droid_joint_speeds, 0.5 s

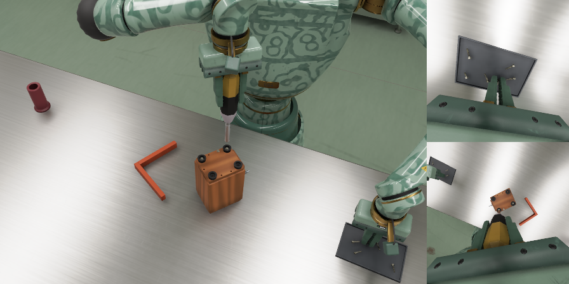R joints 110 27 -72 107 147 -133 108, 458 -84 324, 12 4 -99, 38 -92 1, 33. L joints 102 35 -123 76 119 -70 -136, 572 269 18, 0 0 -100, -24 -97 0, 6. Torso joints 261. Base. Camera 1066 -32 933, -62 -9 -78, -14 99 0

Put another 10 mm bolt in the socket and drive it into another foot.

[0.00, 0.00, 0.00, 0.00, 0.00, 0.00, 0.00, 1.00, -0.01, 0.00, 0.00, -0.02, 0.00, 0.00, -0.02, 0.95, 0.000, 0.000, 0.000, 0.000]
